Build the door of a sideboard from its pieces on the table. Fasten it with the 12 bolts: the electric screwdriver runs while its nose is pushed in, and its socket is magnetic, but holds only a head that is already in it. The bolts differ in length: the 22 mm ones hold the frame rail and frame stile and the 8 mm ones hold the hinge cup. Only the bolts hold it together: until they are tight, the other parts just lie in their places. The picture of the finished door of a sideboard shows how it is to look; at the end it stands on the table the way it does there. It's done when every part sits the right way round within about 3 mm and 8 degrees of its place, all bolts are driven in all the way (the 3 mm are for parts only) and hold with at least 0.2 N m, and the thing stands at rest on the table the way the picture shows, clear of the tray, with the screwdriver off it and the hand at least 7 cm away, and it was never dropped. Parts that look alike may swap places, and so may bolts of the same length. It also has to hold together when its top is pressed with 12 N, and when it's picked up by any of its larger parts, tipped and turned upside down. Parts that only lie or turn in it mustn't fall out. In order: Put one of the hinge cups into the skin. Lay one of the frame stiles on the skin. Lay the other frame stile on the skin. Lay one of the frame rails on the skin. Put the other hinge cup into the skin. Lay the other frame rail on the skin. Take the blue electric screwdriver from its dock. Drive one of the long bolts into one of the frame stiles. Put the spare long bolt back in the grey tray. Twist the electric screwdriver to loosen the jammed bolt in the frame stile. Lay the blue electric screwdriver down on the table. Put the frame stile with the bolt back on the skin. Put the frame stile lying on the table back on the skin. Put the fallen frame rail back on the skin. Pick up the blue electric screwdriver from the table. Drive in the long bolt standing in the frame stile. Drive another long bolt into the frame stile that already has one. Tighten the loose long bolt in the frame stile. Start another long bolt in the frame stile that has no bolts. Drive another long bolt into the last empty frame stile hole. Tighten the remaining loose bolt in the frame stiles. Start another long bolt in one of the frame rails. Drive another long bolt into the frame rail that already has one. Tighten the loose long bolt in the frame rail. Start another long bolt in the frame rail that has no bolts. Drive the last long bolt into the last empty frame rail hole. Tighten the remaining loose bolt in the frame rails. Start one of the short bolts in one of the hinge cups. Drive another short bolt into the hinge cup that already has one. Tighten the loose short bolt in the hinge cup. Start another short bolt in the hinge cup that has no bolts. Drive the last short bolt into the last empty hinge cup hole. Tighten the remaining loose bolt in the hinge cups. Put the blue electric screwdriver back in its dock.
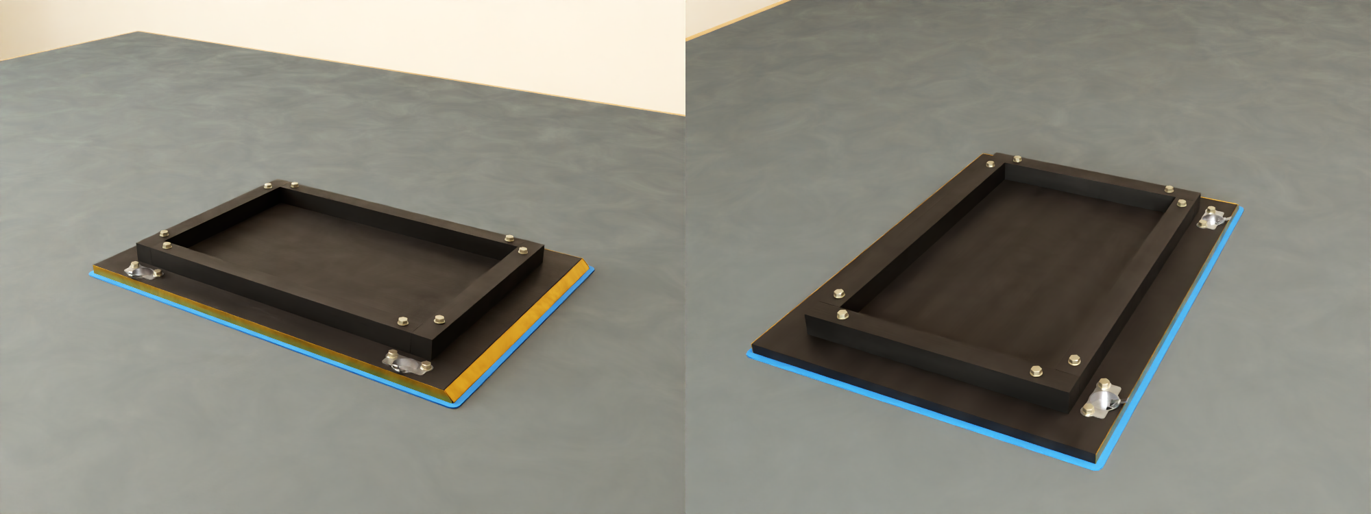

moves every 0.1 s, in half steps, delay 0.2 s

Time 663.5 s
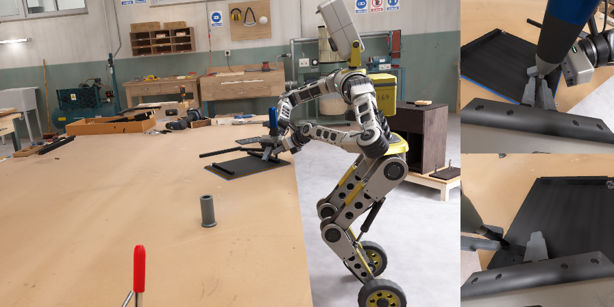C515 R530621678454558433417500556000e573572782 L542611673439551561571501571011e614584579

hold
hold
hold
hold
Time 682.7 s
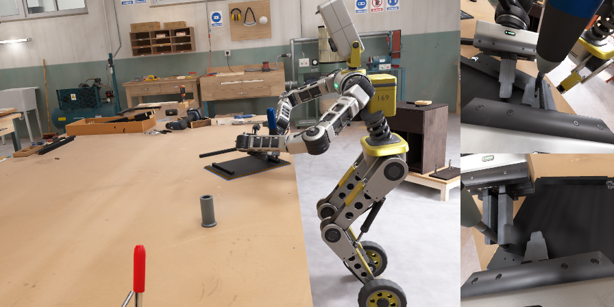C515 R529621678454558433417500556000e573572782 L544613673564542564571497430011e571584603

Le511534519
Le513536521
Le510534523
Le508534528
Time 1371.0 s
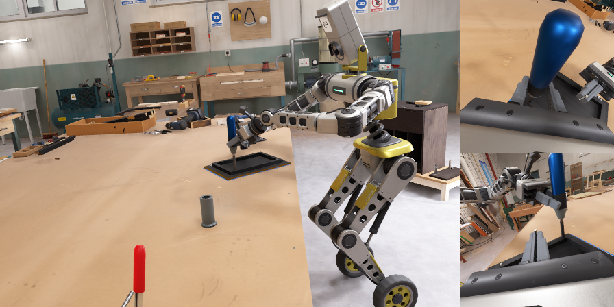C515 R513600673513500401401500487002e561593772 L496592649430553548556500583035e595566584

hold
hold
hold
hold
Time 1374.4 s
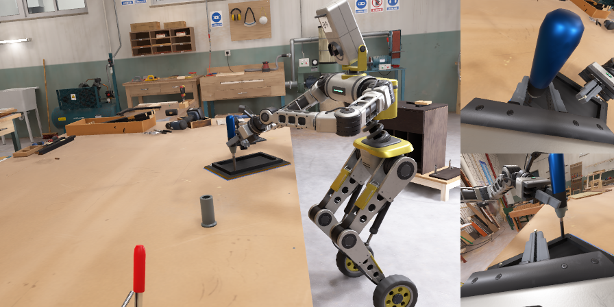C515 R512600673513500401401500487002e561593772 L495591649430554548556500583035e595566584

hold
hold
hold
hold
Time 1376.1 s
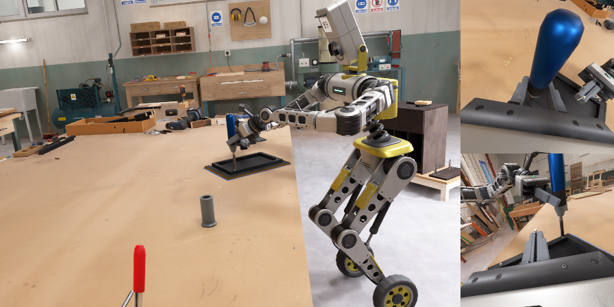C515 R512600673513500401401500487002e561593772 L496590649431554548556500583035e595565584

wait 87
L502492499
L502484499
L507474502
L514464507500504500500
L529464515500510500500
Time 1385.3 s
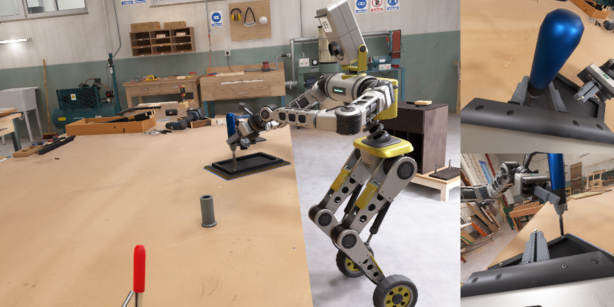C515 R512600673513500401401500487002e561593772 L496589648430554548556500583035e595565584

L548470525500514500500
L570484538500520500500
L582490546500524500500
L587496549502526499500e525496481
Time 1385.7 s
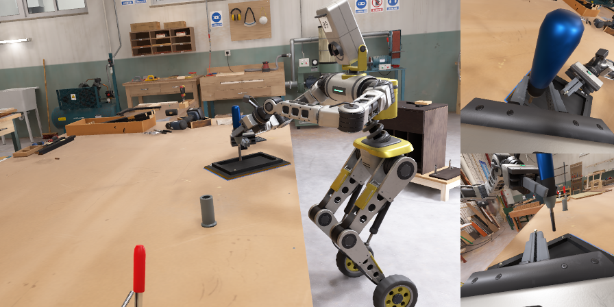C515 R512600673513500401401500487002e561593772 L503582653434554553563500578035e597562582

L589496550502526499500
R500500500 L589496550501526502500
L590498549501526502500
L583504544503524500500
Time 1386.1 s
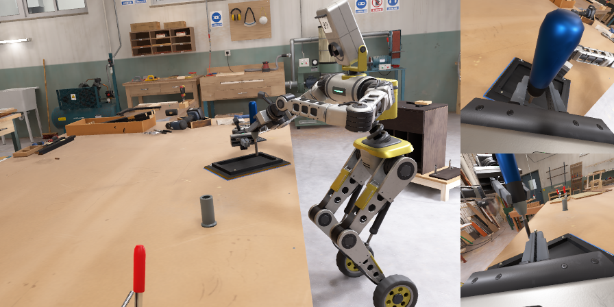C515 R512600673513500401401500487002e561594773 L522581663445554564576500565035e602562578

L574508539503520500500
L556516531503516500500
L535520520501512502500
L518520508
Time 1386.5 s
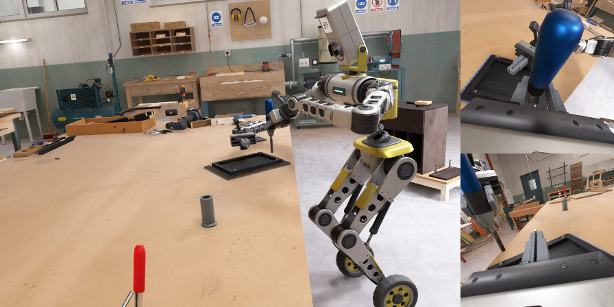C515 R512600673513500401401500487002e561594773 L538582672456553573585500552035e606563576

L508516503
L501508502
hold
hold
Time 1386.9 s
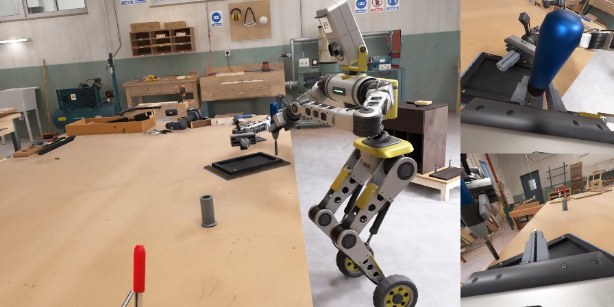C515 R512600673513500401401500487002e561594772 L542586674458552574587500549035e608566575

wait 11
L502500499
L502502499
L502504499
L500506500
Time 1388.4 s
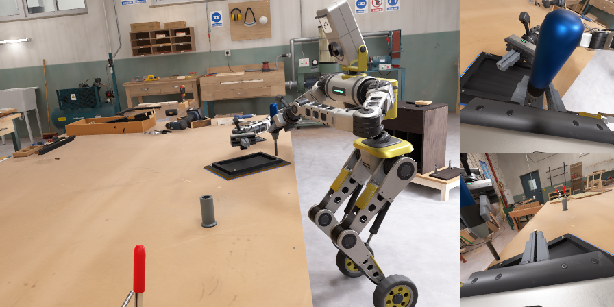C515 R512600673513500401401500487002e561594773 L542587674458552574587500549035e608566576

L501508502
L501506502
L501504502
hold
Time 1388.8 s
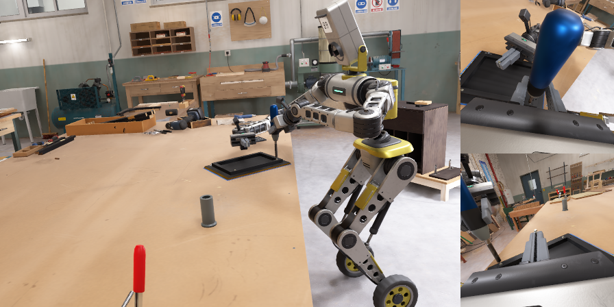C515 R512600673513500401401500487002e561594773 L542588674458552574587500549035e608567576

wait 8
L502498499
L500500497e502492499
hold
L499500498
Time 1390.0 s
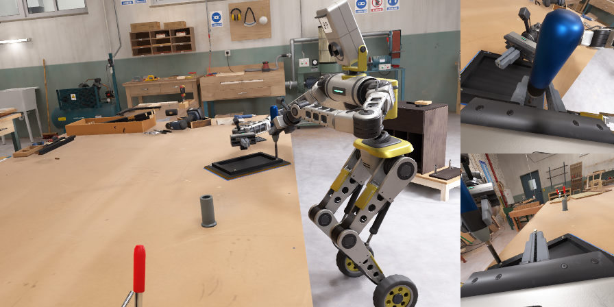C515 R512600673513500401401500487002e561594773 L542589674458552574587500549035e608567576

L500502500
L502502499
L502502499
L500502500
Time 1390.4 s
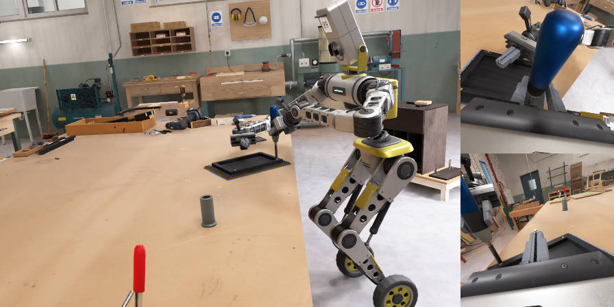C515 R512600673513500401401500487002e561594772 L542590674458552574587500549035e608566575

L500504500
hold
L502504499
L502506499
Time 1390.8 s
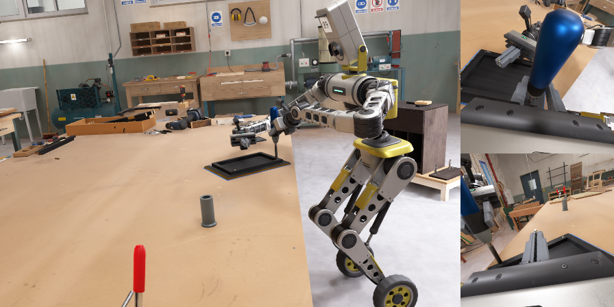C515 R512600673513500401401500487002e561594772 L542590674458552574587500549035e608566575

L500508500
L500510500499500498500
L500510500
L502512499
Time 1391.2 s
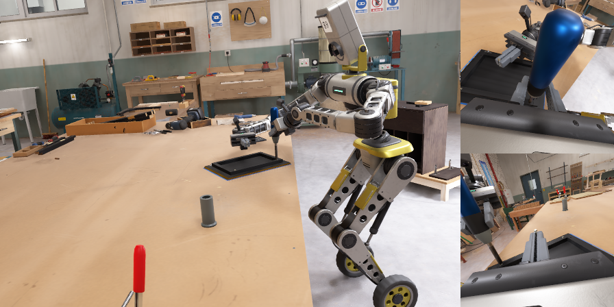C515 R512600673513500401401500487002e561594772 L542591673458552575587500549035e609567575

L502512499497500497500
L500512497
L499512498496500498500
hold
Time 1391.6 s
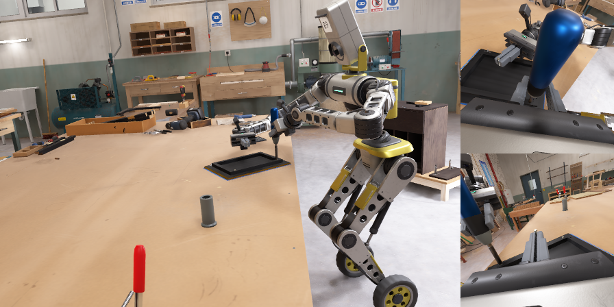C515 R512600673513500401401500487002e561594772 L542591674458552575587500549034e609567575

hold
hold
hold
L499510498
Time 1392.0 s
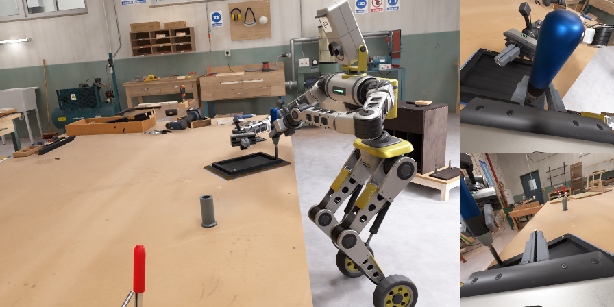C515 R513600673513500401401500487002e561594772 L542592674458552575587500549035e608567575

hold
hold
hold
hold
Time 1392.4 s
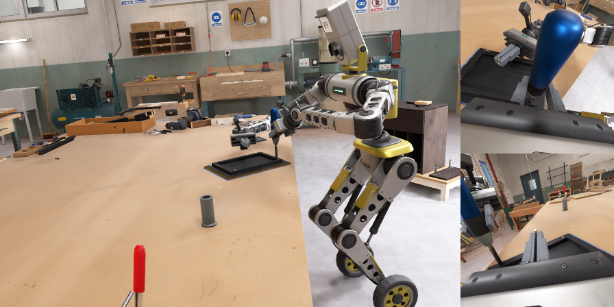C515 R513600673513500401401500487002e561594772 L542592674459552575587500549035e608567576

hold
L500510497
hold
hold
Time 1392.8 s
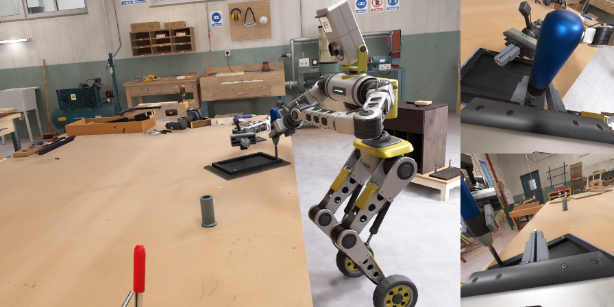C515 R512600673513500401401500487002e561594772 L542592674459552575587500549035e608567576

hold
hold
hold
hold
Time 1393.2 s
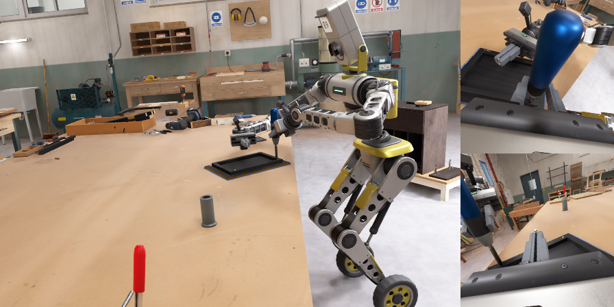C515 R512600673513500401401500487002e561594772 L542592674458552575587500549035e608567575

hold
L500510497
hold
hold
hold
L499510498
hold
hold
hold
L499510498
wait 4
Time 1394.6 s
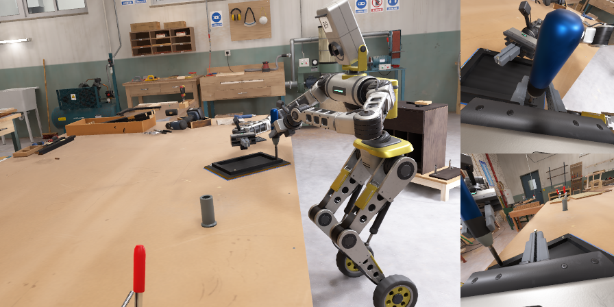C515 R513600673513500401401500487002e561594772 L542592674458552575587500549035e608568576

hold
hold
hold
hold
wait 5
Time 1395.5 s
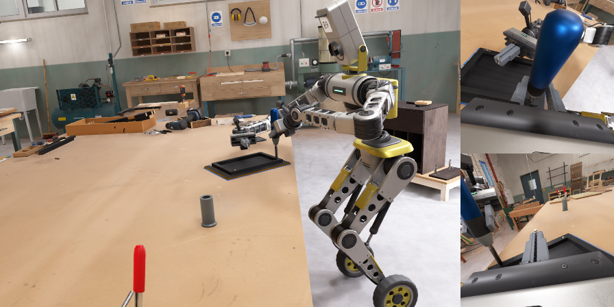C515 R513600673513500401401500487002e561594772 L542592674458552575587500549035e608568576

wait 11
L499508498
L499504498
L500496497
L502492499
L500492497
L500488497
hold
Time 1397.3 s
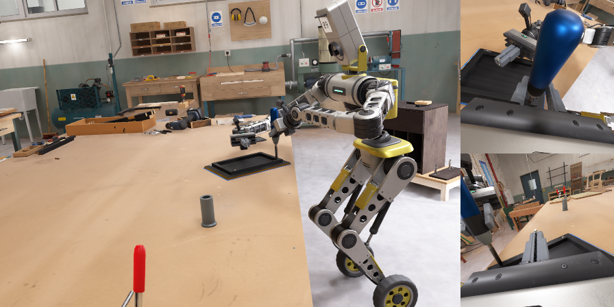C515 R512600673513500401401500487002e561594772 L542591674458552574587500549035e608567576

L500492497
L500496500500500500500
hold
hold
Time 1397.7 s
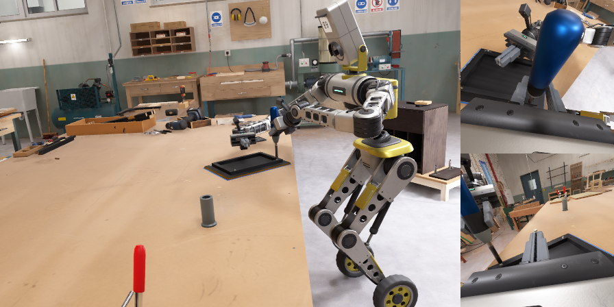C515 R512600673513500401401500487002e561593772 L542590673459553574587500549035e608566576

L500498500
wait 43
L500492500
L500482500
L493464501500494500500
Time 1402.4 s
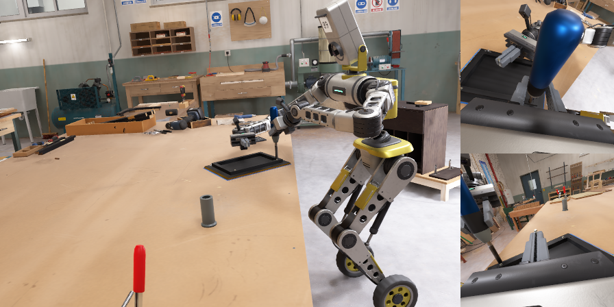C515 R512600673513500401401500487002e561594772 L542590673459553574587500549035e608566576

L481448503499486498500
L461440507497472497500
L441438509496456498500
L426436509497442500500
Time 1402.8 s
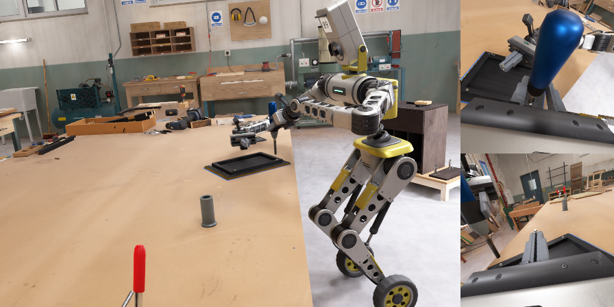C515 R512600673513500401401500487002e561594772 L540583674456554571585500553035e606563576

L419434507500436500500
L417436505503434503500
L423442503502438506500e434460573
L442458503502450506500
